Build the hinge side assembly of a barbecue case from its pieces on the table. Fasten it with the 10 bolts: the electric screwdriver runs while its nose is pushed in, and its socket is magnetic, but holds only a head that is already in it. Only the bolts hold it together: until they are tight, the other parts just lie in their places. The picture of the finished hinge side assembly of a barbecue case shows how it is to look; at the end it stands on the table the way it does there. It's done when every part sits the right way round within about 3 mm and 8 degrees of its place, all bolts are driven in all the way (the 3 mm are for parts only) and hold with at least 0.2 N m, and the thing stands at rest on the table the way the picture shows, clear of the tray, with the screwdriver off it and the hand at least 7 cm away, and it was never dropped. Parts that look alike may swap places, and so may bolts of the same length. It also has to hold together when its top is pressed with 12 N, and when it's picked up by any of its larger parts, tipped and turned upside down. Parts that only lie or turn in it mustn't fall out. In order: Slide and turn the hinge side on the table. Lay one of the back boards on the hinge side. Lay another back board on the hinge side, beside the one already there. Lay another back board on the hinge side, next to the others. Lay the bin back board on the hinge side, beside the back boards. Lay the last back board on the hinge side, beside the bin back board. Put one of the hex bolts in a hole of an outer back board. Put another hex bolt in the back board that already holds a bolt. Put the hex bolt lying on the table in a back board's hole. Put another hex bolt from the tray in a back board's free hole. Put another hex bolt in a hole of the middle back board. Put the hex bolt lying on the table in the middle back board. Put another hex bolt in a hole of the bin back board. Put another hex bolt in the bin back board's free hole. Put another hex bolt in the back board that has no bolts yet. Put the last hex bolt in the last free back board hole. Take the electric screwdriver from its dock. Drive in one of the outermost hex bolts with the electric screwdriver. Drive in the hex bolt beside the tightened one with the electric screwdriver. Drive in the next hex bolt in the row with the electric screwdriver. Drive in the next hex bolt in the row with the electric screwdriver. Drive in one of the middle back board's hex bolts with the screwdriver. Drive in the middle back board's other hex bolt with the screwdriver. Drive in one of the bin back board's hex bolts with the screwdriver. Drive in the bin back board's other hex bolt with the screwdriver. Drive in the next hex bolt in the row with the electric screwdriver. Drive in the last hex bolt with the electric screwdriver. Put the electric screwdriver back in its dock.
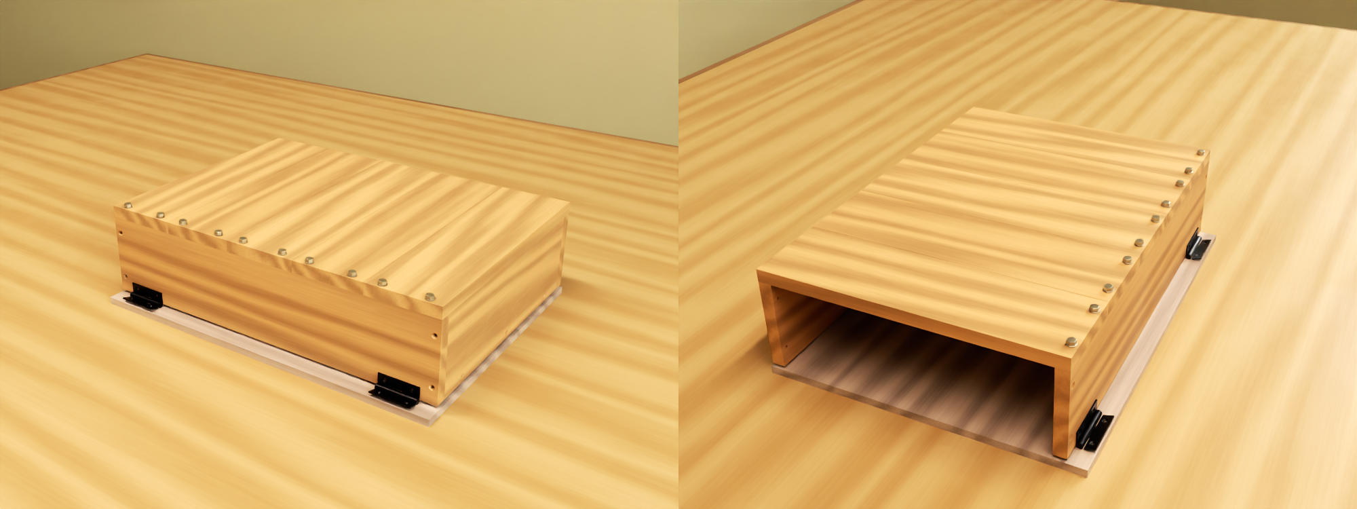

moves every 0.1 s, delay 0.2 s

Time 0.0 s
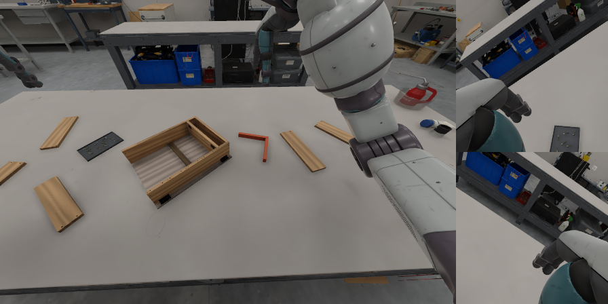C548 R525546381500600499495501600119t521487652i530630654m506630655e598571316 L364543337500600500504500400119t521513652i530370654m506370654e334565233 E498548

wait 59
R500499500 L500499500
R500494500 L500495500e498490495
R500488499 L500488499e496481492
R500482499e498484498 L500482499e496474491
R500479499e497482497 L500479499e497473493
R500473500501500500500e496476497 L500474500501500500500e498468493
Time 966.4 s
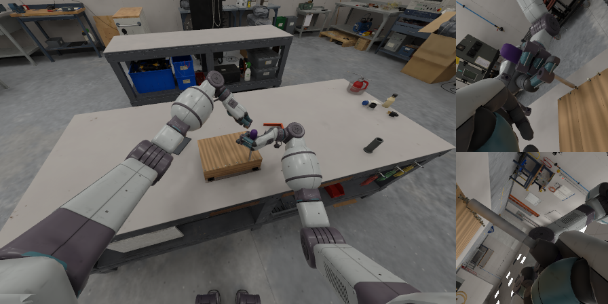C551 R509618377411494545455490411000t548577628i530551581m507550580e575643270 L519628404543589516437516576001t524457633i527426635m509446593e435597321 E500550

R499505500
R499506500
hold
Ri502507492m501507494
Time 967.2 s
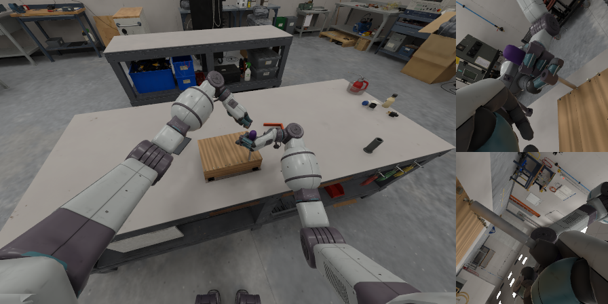C550 R508620378411495545455490411000t548577628i530551581m508550581e575643270 L519628404543589516437517576001t524457633i527426635m509446593e435597321 E500550

R500503500
Ri501508492m500507493
R500504500
Ri500508492
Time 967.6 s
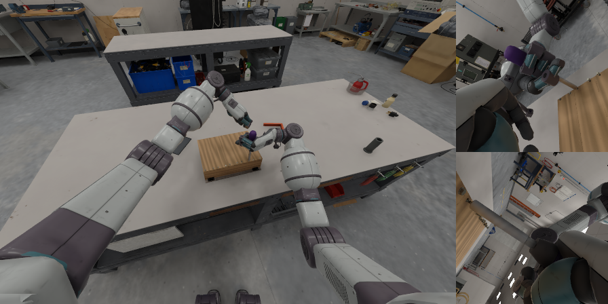C550 R508620378411495545455491411000t548577628i530551581m508550581e575643270 L519628404543589516437516576001t524457633i527426635m509446593e435597321 E500550

Rm499507493
hold
R501504500
hold
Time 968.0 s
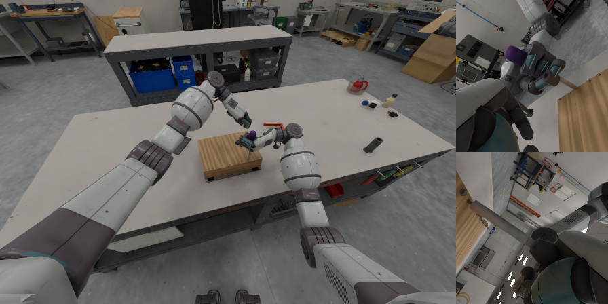C550 R508620378411495545455490411000t548577628i530551581m507550580e575643270 L519628404543589516437516576001t524457633i527426635m509446593e435597321 E500550

hold
R500503500m500506493
R500504499i501507492
hold
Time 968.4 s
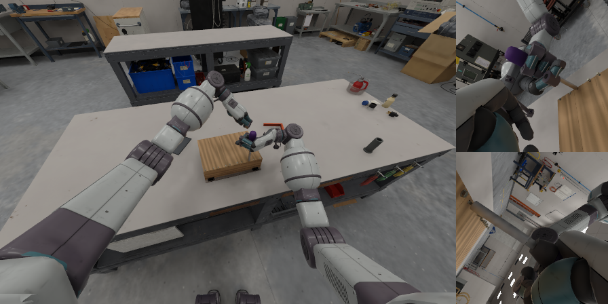C550 R508621378411495546455490411000t548577628i529551581m507550580e575643270 L519628404543589516437516576001t524457633i527426635m509446593e435597321 E500550

hold
hold
R501504500
hold
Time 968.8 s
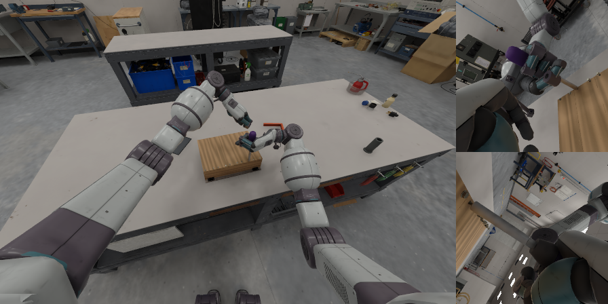C550 R508621378411495545455490411000t548577628i530551581m507550580e575643270 L519628404543589516437516576001t524457633i527426635m509446593e435597321 E500550

R500504500m501506493
hold
Ri502507492
R501504500
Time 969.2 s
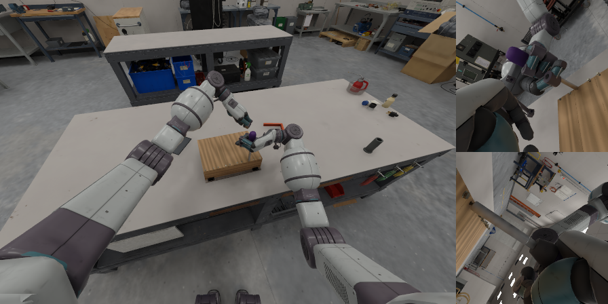C550 R508621378411496545455490411000t548577628i530551581m508550580e575643270 L519628404543589516437516576001t524457633i527426635m509446593e435597321 E500550

hold
hold
hold
hold
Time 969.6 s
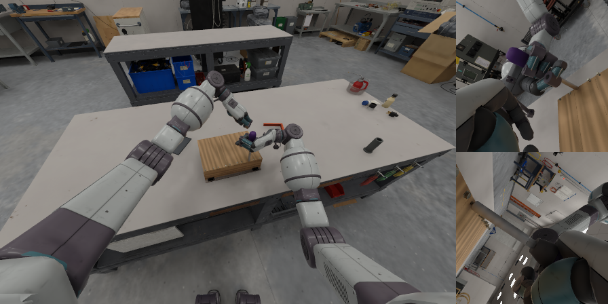C550 R508621378411496545455490411000t548577628i530551581m508550580e575643270 L519628404543589516437516576001t524457633i527426635m509446593e435597321 E500550

R501505499m500507493
Ri500507491
R500504499m499507493
R500504500
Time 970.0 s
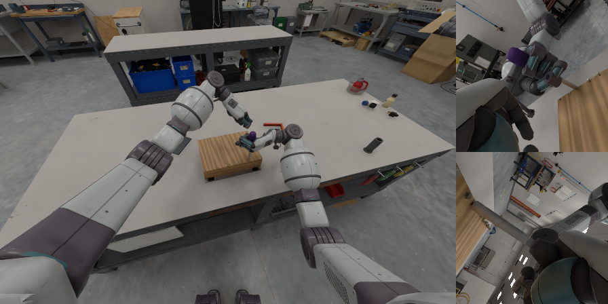C550 R508622378411496545455490411000t548577628i530551581m508550580e575643270 L519628404543589516437516576001t524457633i527426635m509446593e435597321 E500550

hold
R501504500
hold
hold
